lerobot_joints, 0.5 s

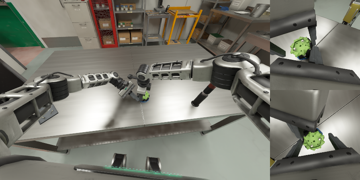R joints 82 8 -111 75 78 -65 -7, 492 -12 40, 17 -3 -99, 97 -17 17, 89. L joints 64 22 -96 56 138 -62 46, 455 22 21, -30 -75 -60, -69 60 -40, 0. Torso joints 411. Base. Head 5 50. Camera 116 7 520, 64 6 -77, 9 -100 0
{"right_j1.pos": 82.4, "right_j2.pos": 8.0, "right_j3.pos": -110.8, "right_j4.pos": 75.1, "right_j5.pos": 77.6, "right_j6.pos": -65.5, "right_j7.pos": -6.9, "right_grip.pos": 81, "left_j1.pos": 63.6, "left_j2.pos": 22.4, "left_j3.pos": -95.9, "left_j4.pos": 55.8, "left_j5.pos": 137.9, "left_j6.pos": -62.4, "left_j7.pos": 46.2, "left_grip.pos": 0, "t1.pos": 411.4, "forward.pos": 0.0, "left.pos": 0.0, "turn_left.pos": 0.0, "pan.pos": 5.0, "tilt.pos": 50.1}

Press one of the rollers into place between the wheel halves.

{"right_j1.pos": 82.5, "right_j2.pos": 8.2, "right_j3.pos": -110.8, "right_j4.pos": 75.1, "right_j5.pos": 77.4, "right_j6.pos": -65.3, "right_j7.pos": -6.9, "right_grip.pos": 80, "left_j1.pos": 63.6, "left_j2.pos": 22.1, "left_j3.pos": -96.0, "left_j4.pos": 55.4, "left_j5.pos": 137.8, "left_j6.pos": -62.1, "left_j7.pos": 46.2, "left_grip.pos": 0, "t1.pos": 411.3, "forward.pos": 0.0, "left.pos": 0.0, "turn_left.pos": 0.0, "pan.pos": 5.0, "tilt.pos": 50.0}
